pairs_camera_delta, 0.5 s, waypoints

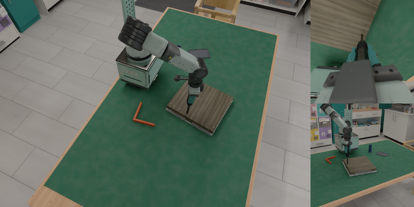R 188 -29 1123, -1 56 83, -7 82 -56, 34. Camera 1108, 0 -56 -83

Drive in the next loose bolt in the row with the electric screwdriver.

position x=+0 y=+2 z=+5 rotation rx=+0.0 ry=+1.0 rz=+0.0 grip=-9
